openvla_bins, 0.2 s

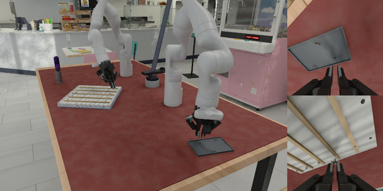R -192 -68 1324, 34 94 8, 61 -28 74, 6. L 223 141 841, 3 78 62, -99 -5 11, 11. Camera 489, 0 -93 -36

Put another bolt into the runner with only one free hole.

128 128 128 128 128 128 0 129 133 128 128 128 128 31
